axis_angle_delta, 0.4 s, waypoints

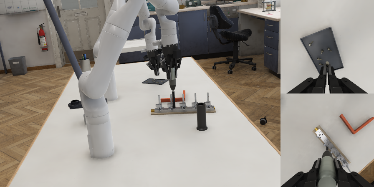R 395 5 200, 0 0 -100, 77 64 0, 32. L 364 569 69, 9 -13 -99, 80 59 0, 3. Camera 217 -1520 623, 1 95 -31, 99 -4 -10

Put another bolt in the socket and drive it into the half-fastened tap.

right position: 0.0 0.0 -0.7; rotation: 0.82 -0.51 -0.26 0.2; gripper: 2.2
left position: 0.0 0.0 0.0; rotation: 0.15 -0.99 0.03 0.1; gripper: 0.0
